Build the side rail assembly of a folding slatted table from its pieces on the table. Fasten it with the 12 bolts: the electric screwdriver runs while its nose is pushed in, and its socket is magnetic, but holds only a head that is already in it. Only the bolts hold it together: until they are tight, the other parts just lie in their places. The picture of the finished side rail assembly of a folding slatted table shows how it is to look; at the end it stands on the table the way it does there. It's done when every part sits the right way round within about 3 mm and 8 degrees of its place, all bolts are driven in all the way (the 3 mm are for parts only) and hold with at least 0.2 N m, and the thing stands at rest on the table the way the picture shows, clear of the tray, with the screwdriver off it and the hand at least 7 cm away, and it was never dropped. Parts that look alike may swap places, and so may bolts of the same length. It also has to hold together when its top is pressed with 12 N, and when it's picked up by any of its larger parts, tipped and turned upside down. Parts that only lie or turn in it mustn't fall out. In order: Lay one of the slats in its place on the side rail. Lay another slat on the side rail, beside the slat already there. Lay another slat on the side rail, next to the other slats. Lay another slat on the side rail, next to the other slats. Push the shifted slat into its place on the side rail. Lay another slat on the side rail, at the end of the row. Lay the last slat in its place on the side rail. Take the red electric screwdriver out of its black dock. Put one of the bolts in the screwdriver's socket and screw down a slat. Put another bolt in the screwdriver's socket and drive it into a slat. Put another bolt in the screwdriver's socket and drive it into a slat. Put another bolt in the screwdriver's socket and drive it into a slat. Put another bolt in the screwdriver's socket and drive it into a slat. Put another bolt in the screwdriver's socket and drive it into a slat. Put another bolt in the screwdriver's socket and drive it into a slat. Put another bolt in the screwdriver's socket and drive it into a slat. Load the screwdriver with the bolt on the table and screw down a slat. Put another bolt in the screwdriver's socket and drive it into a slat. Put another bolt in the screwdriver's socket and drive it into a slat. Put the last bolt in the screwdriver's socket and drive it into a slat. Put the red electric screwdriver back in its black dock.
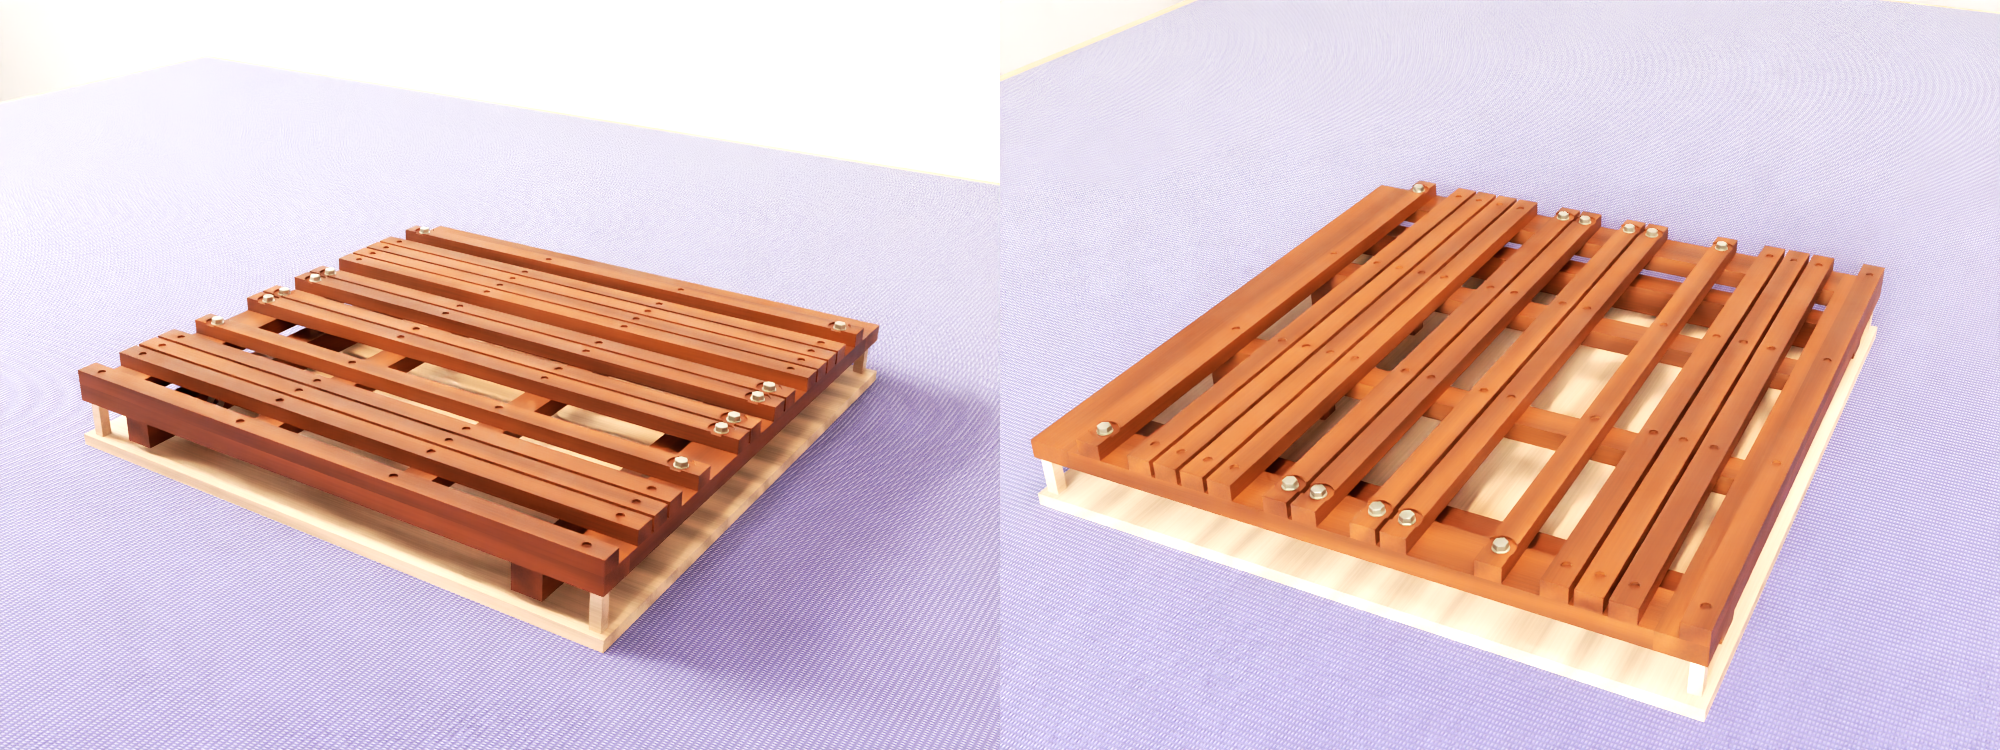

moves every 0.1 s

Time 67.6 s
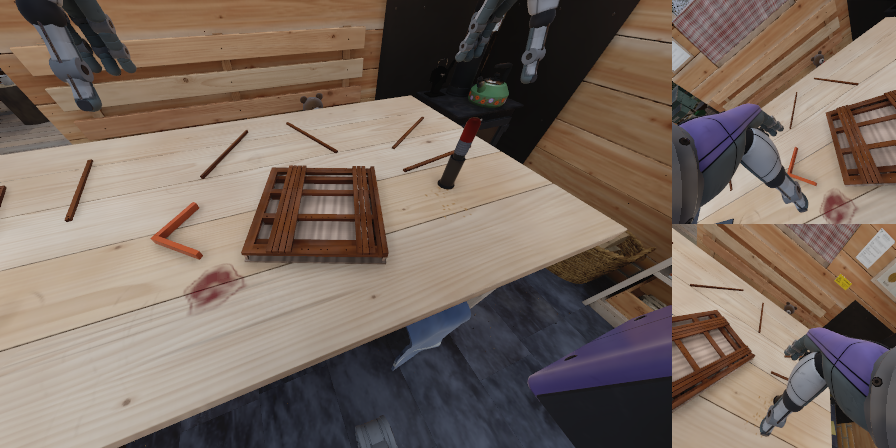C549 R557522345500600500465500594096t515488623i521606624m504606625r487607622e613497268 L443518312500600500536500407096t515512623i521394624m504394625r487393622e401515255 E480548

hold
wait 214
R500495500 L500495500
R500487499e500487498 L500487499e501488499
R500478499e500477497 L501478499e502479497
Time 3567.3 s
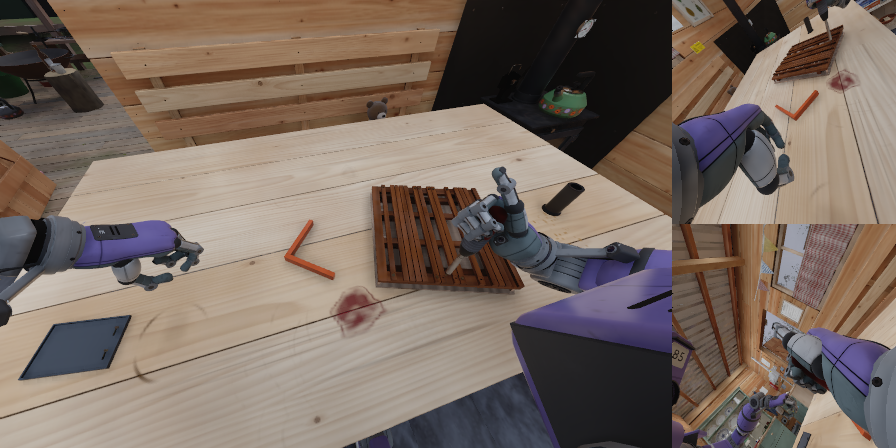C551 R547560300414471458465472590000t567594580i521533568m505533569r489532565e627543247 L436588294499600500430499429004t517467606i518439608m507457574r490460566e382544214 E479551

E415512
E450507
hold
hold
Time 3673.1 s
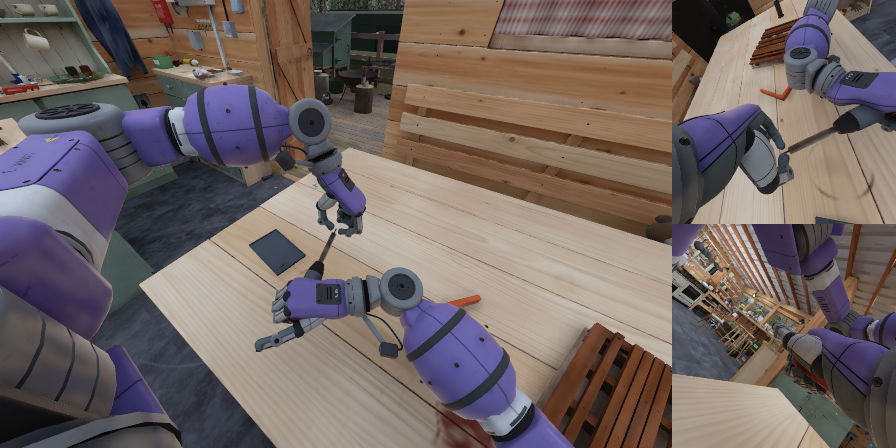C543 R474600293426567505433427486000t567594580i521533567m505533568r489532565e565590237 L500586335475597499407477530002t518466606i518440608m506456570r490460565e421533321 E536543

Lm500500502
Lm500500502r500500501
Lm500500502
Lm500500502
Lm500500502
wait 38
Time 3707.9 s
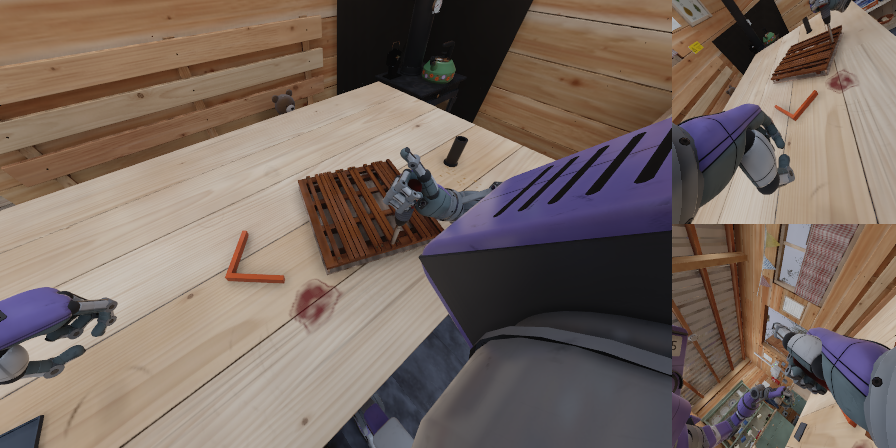C552 R522566312438473426432471567000t567594580i521533567m505532568r489532565e608546289 L413588265499600499460499408004t518467606i518439608m506456574r490460566e390533171 E462552

R499495499
hold
hold
hold
hold
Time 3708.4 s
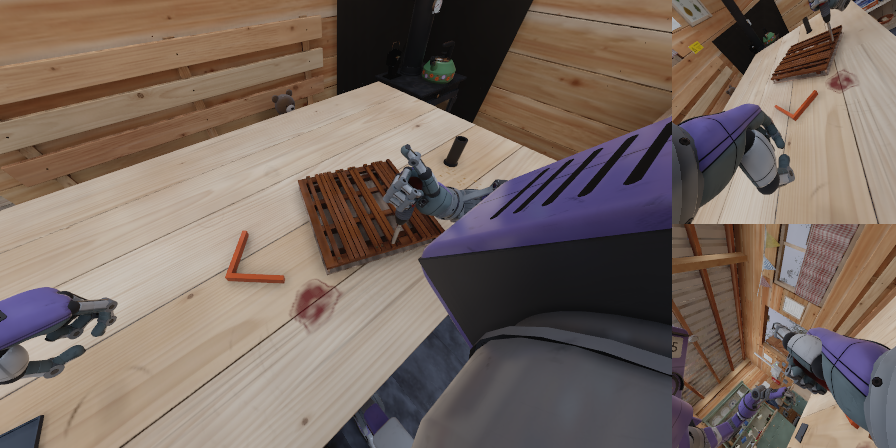C552 R521565312438472426432471568000t567594580i521533567m505532568r489532565e609546289 L413588265499600499460499408004t518467606i518439608m506456574r490460566e390533171 E462552

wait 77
R500498500 L499500498501501500500t500502501i499499500
R500492500 L495500491501504500500
R499484499 L490500482500509501500t500503500i499498500
R497475495503501500500 L482501470500515502500t500505501i500496500
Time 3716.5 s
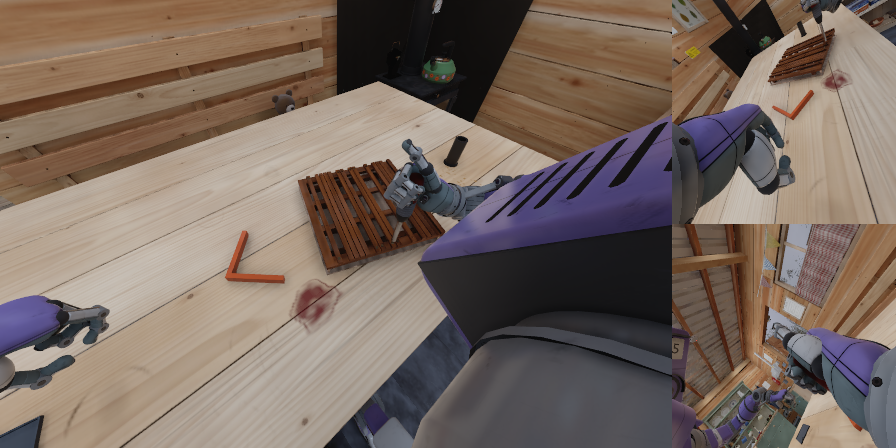C552 R521562312438473426432471568000t567594580i521533567m505532568r489532565e610545287 L411588261499600500454499411006t517469607i518438608m506456574r490460566e391533168 E462552

R493472489507501501500 L476502461500519502500t500502500i500498500
R483487477514502503500 L473501455500522502500t499507501i499493499
R474506467520502504500 L473500455499523502500t500502500i500498500
R470515463523501505500 L473500456499523503500t499507501i499493500
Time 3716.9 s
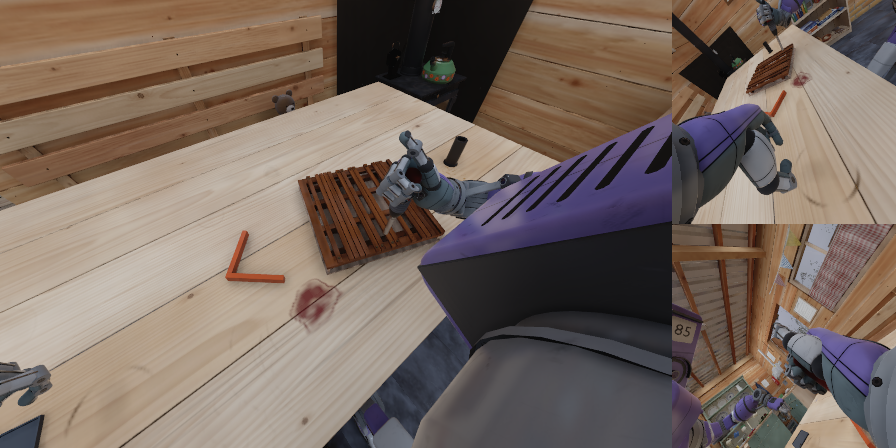C552 R518557302437484424435457563000t567594580i521533567m505532568r489532565e614547283 L404588244496600501429497429015t517474607i517432608m506456574r490460566e399530157 E462552

R468518461525500505500 L472499455499523503500t500502499i500498500
R467519460525499505500 L472499454498523503500t499507500i499493500
R468518460525497505500 L472500455497523503500t500502499i500498500
R469518460524496505500 L472501455497523503500t499506500i499494500
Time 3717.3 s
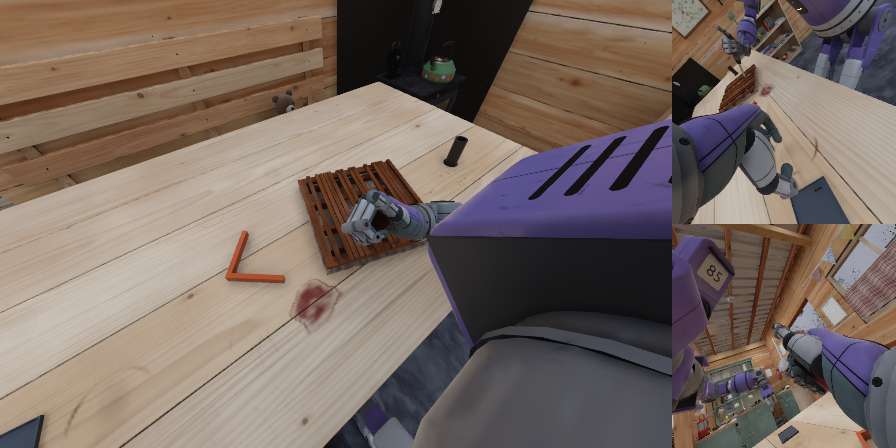C552 R501565286439505421439433542000t566594580i521533567m505532568r489532565e606553290 L389588225492600501410494456023t516480607i517426608m506456574r490460566e400529152 E462552

R469518460524495505500e483529508 L473501454497523503500t500502500i500498500
R469518460524494505500 L472501454497523503500t499507504i499493504
R468518460525493505500 L471501454497523503500t500503503i500498500
R468518460524492504500 L472500457497523503500t499507506i499493506
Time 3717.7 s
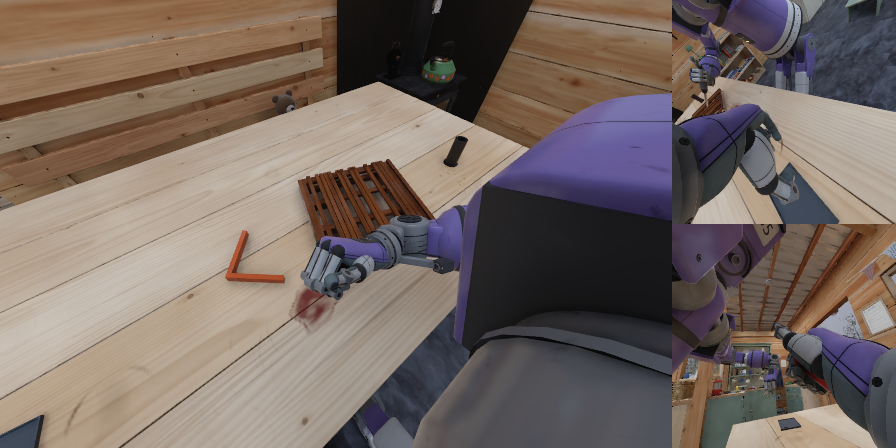C552 R489573269445526421443419512000t566594580i521533567m505532567r489532565e597567293 L378588206489599502401490488031t516485610i516421610m506456574r490460566e402528149 E462552

R467518458524491504500 L474499458496522503500i499496504
R469519457523489504500 L480500466497517503500t499507509i499491513
R470519458522488504500 L486501477497511502500t500508511i500491512
R469519459521487504500e449526515 L492501488498506502500t502507509
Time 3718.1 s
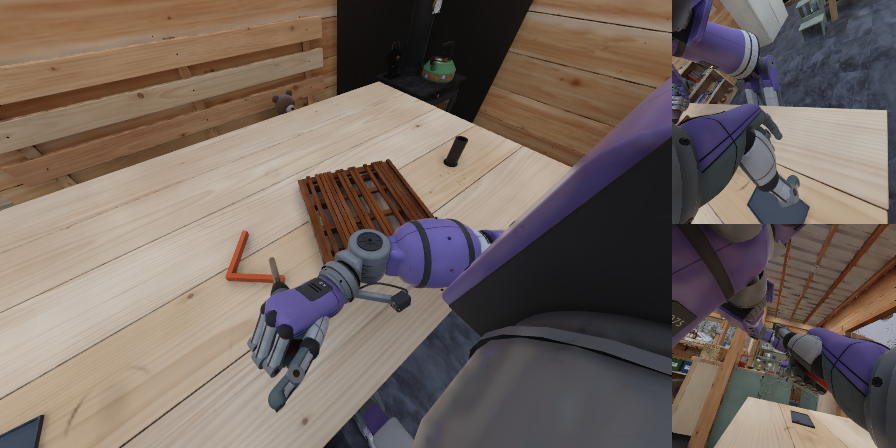C552 R476582251454547425450416478000t566594580i521533567m505532567r489532565e580580299 L369588191487599502402487513045t515493619i515410623m506456574r490460566e402527148 E462552

R467518460521487504500 Li500497503e500504500
R466518459520485503500 Lt502502502
R467518461520484502500 Lt501502501
R467519460519483502500 Lt499502500
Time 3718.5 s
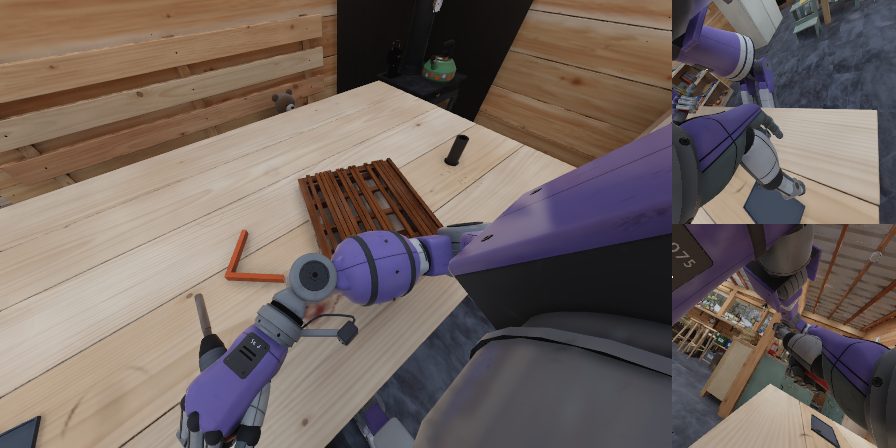C552 R464588235465562430462422450000t566594580i521533566m505532567r489532565e553588304 L369587190486599502402486515051t517498625i515407626m506456574r490460566e403527148 E462552

R468519460518483502500 Lt497501500
R471518463516484502500
R475517468514485501500
R482512477510489500500
